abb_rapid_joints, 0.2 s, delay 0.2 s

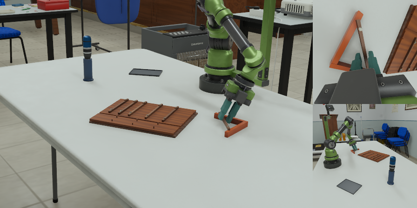R joints -28 47 46 101 -87 79 23, 284 338 33, 34 -21 -91, 79 -46 40, 20. Camera 1341 1396 598, -55 -76 -33, -81 58 2
MoveAbsJ [-28.0,47.4,45.8,100.6,-86.6,78.8,22.6], vmax, fine, tool0;
g_MoveTo 20.1;

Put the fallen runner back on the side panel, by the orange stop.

MoveAbsJ [-14.9,50.9,55.1,98.8,-76.6,72.8,12.7], vmax, fine, tool0;
